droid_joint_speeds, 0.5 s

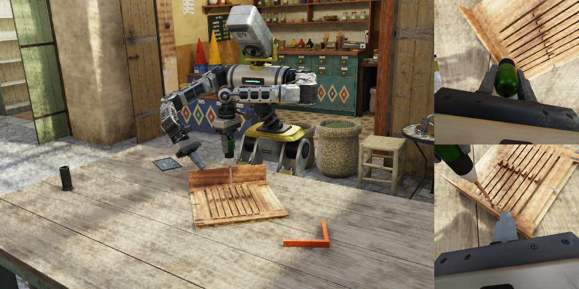R joints 71 23 -80 69 -71 56 -57, 533 20 102, 0 71 -70, 100 0 0, 0. L joints 92 30 -89 90 91 -92 -30, 479 117 174, 1 1 -100, 100 0 1, 36. Torso joints 370. Base. Camera 1705 1019 677, -75 -59 -30, -60 80 -6

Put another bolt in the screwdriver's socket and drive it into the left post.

[0.00, 0.00, 0.00, 0.00, 0.00, 0.00, 0.00, 1.00, -0.01, 0.02, 0.00, 0.03, -0.01, 0.01, 0.01, 0.77, 0.000, 0.000, 0.000, 0.000]
